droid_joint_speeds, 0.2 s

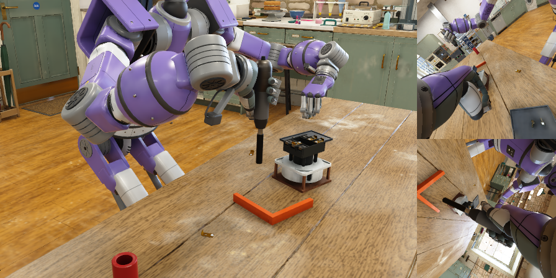R joints 83 53 -23 84 124 -88 -142, 563 -223 1034, 67 66 -36, -73 67 -14, 0, tips 64 97 78, 21 36 80, 6 31 70, -11 30 66. L joints 66 60 -32 105 107 -77 -62, 447 201 860, 3 -17 -98, 2 98 -17, 0, tips 18 -41 105, 19 -53 107, 6 -45 63, -10 -43 56. Torso joints 349. Base. Camera 883 -948 1254, -53 77 -36, 82 57 0

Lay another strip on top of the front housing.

[-0.01, 0.00, 0.00, 0.00, 0.00, 0.00, -0.01, 1.00, 0.000, 0.000, 0.000, 0.000, 0.000, 0.000, 0.000, 0.000, 0.000, 0.000, 0.000, 0.000, 0.36, -0.48, -0.26, 0.04, -0.20, 0.00, 0.31, 1.00, 0.000, 0.000, 0.000, 0.000, 0.000, 0.000, 0.000, 0.000, 0.000, 0.000, 0.000, 0.000, 0.003, 0.000, 0.000, 0.00]
